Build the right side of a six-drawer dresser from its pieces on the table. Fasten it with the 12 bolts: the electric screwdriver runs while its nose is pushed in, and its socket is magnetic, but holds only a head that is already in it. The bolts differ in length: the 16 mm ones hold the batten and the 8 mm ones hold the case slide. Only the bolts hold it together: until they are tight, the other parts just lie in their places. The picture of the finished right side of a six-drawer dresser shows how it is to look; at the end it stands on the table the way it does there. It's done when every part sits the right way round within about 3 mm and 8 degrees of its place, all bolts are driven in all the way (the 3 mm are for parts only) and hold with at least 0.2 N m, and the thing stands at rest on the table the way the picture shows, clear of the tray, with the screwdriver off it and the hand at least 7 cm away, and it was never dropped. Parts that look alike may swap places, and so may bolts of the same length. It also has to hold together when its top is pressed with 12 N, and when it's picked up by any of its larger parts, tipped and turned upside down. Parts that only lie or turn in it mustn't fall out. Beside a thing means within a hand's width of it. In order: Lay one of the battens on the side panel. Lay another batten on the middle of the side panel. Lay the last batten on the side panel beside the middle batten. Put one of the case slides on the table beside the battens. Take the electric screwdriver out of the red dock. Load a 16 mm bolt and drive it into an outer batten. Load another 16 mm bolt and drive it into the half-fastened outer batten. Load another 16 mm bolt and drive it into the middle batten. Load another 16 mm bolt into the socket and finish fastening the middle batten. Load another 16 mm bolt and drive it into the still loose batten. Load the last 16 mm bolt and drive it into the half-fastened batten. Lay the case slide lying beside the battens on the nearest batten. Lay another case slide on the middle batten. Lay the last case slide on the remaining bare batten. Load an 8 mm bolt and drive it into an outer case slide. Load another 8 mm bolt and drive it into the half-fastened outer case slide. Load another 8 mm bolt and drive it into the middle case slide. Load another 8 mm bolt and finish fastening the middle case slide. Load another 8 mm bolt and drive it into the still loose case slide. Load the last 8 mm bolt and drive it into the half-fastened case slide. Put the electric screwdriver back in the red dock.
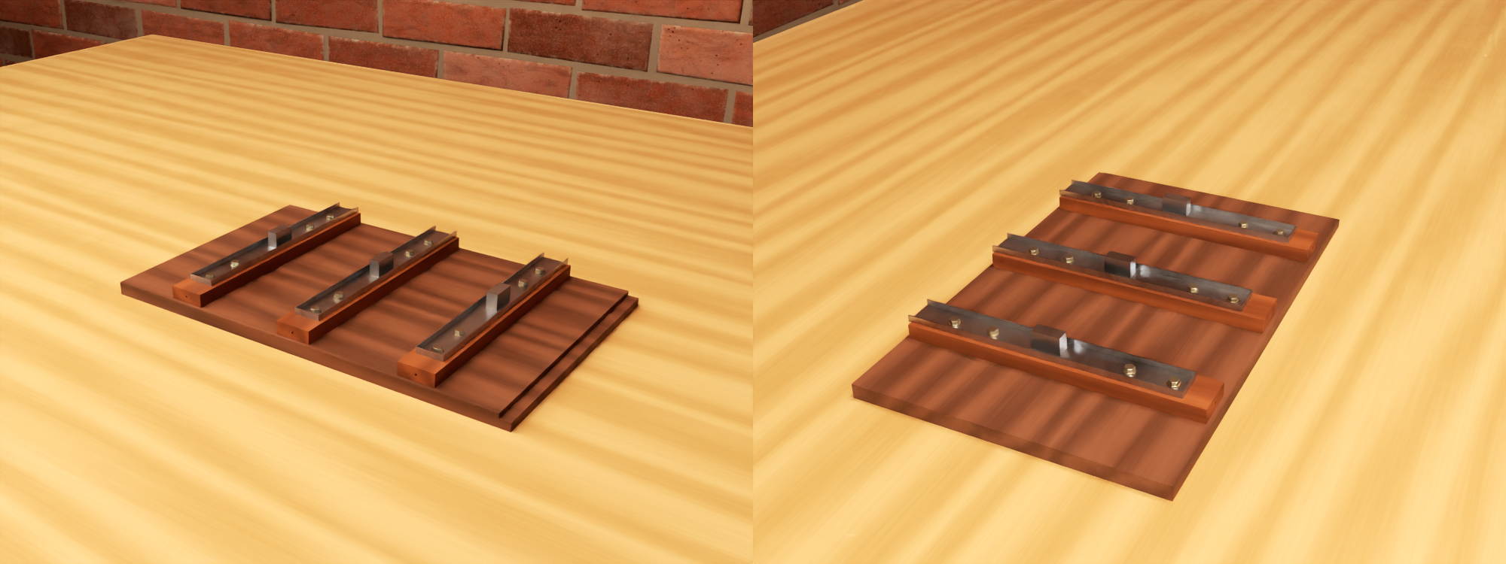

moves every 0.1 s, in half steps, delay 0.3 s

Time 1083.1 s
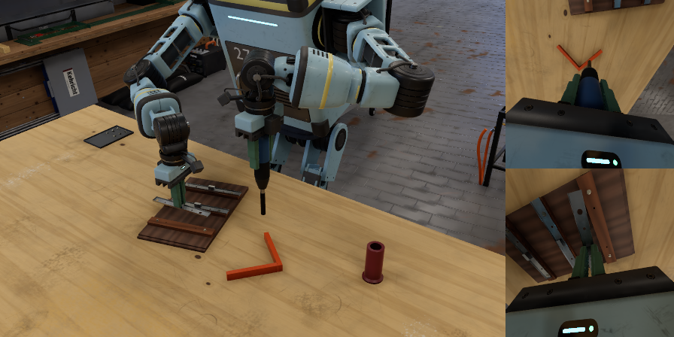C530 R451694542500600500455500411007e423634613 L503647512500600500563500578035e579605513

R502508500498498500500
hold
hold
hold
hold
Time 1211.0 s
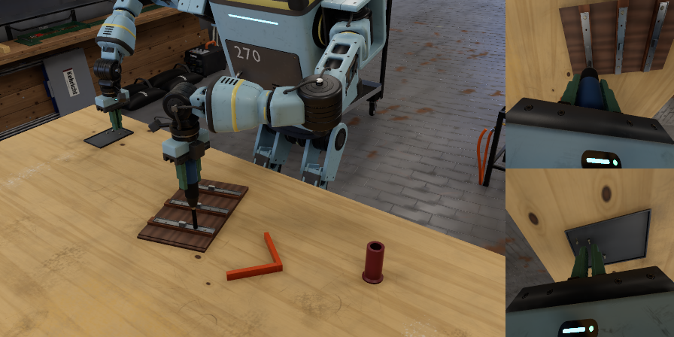C530 R376703682500600500437500423008e402591727 L459671531500600500563500578035e535614519

hold
hold
hold
hold
hold
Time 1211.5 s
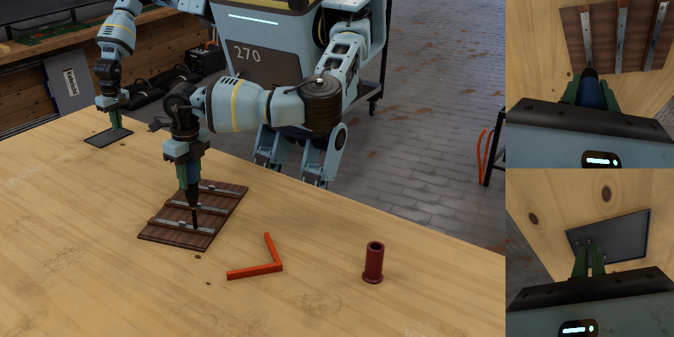C530 R376703682500600500437500423008e402591727 L459671531500600500563500578035e535614519

hold
hold
hold
hold
hold
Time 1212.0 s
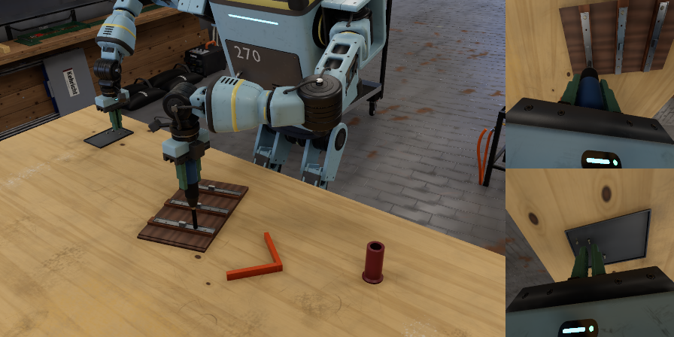C530 R376703682500600500437500423008e402591727 L459671531500600500563500578035e535614519

hold
R500504500
R500508498
R500510498
R500510500
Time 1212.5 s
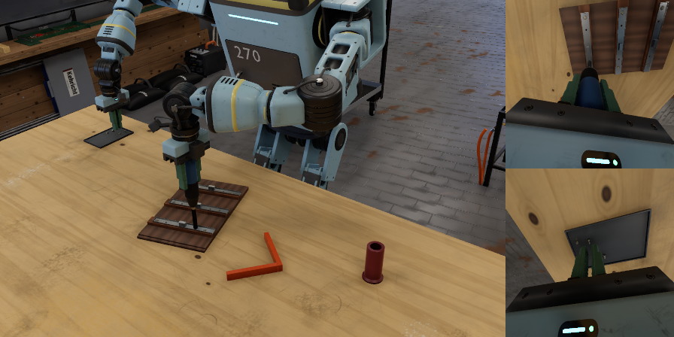C530 R376703682500600500437500423008e402591727 L459671531500600500563500578035e535614519

R500508500
R500508500
R498508500
R498508500
R498506500
